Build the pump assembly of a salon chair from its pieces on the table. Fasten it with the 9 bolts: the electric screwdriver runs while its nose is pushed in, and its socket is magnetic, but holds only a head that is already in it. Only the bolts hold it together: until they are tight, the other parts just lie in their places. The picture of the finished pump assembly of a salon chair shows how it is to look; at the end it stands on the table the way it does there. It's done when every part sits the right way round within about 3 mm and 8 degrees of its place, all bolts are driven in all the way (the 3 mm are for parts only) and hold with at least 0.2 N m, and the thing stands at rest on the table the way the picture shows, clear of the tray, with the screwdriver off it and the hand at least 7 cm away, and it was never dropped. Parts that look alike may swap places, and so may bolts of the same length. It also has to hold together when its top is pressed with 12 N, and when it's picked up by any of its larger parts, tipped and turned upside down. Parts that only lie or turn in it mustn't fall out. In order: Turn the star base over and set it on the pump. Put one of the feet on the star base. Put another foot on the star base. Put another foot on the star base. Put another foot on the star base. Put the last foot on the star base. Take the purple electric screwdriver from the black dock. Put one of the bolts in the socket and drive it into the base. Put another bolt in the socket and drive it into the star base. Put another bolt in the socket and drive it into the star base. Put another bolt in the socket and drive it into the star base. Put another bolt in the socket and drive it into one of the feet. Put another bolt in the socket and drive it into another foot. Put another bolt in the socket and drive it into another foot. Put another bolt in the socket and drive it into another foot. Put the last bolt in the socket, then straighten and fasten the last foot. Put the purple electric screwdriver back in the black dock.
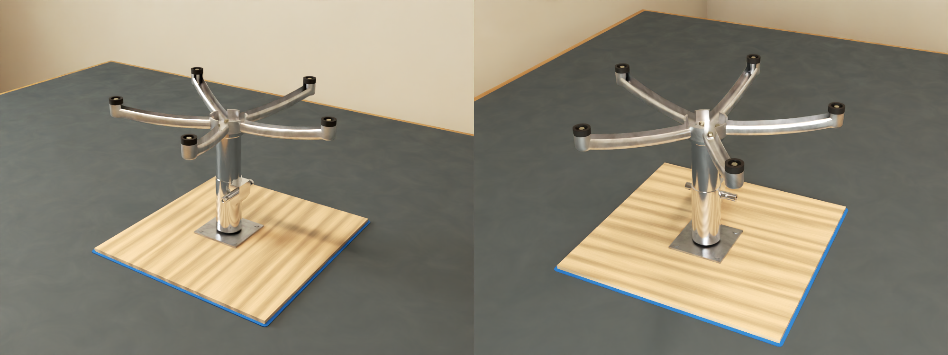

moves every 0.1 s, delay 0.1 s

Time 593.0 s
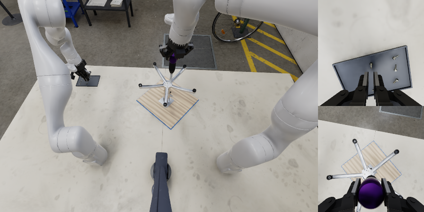C560 R517616377494593537599501514036e582529299 L381694417500600499404500527008e413562370

R500506500
R501505500
R501503501
R500501501
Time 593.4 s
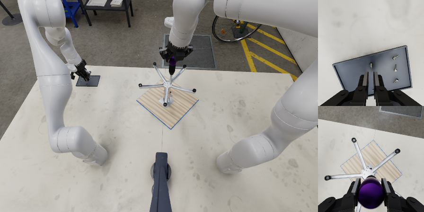C560 R517618377494593537599501514036e582529299 L381694417500600499404500527008e413562370

R500501500
hold
R500501500
hold
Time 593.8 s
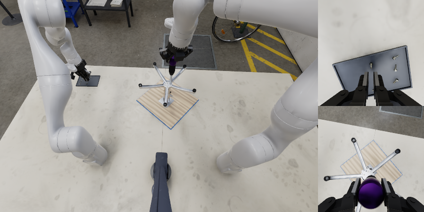C560 R517619377494593537599501514036e582529300 L381694417500600499404500527008e413562370

hold
R500500500
R500501500
R500502500
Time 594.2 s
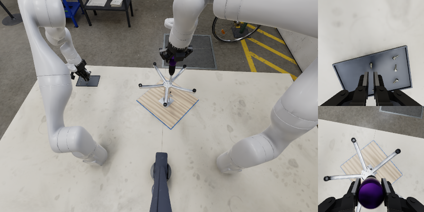C560 R517619377494593537599501513036e582529300 L381694417500600499404500527008e413562370

R500502499
hold
hold
hold
